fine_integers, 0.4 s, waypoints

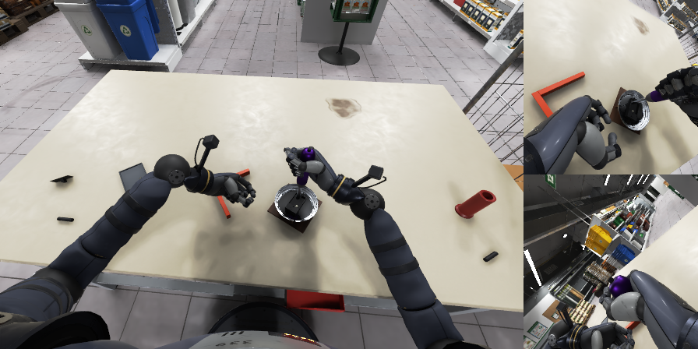R 475 -18 957, -9 99 8, 99 8 7, 0, tips 36 61 104, 20 35 72, 5 35 71, -9 32 64, -22 31 60. L 422 44 848, -38 -80 -47, -83 7 55, 9, tips 18 -30 106, 18 -64 108, 7 -43 74, -10 -40 66, -21 -39 59. Base. Camera 123 5 1359, 60 4 -80, 7 -100 0
47482,-1787,95682,-10504,-12315,-12345,0,3551,6122,10410,1972,3533,7185,547,3470,7098,-900,3193,6363,-2203,3094,6046,42194,4373,84799,16248,-12805,2783,862,1775,-2992,10634,1780,-6378,10804,664,-4330,7393,-978,-4005,6561,-2145,-3940,5922,0,0,0

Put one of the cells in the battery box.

46833,-4988,96486,-8994,-11283,-13403,0,3373,7200,9710,2142,4533,5483,546,4268,5396,-1102,4294,5361,-2300,4219,4937,38215,19901,86245,15486,-16347,6575,960,1775,-2950,10641,1778,-6403,10801,661,-4349,7320,-980,-4039,6484,-2135,-3949,5923,0,-2,-2
